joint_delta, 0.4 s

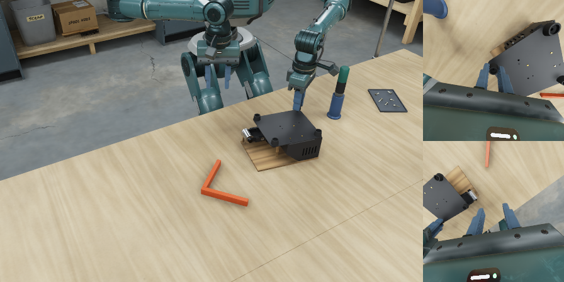R joints 111 66 -102 103 -80 96 -113, 437 -346 226, 0 -1 -100, -51 -86 1, 40. L joints 90 -8 -97 55 94 -84 92, 508 -93 112, 0 0 -100, 49 -87 0, 20. Torso joints 337. Base. Camera 1260 -852 794, -67 40 -63, 51 86 0

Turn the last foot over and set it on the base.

R503501490504499492501500 L486500494500490511502481 T504 B500500500
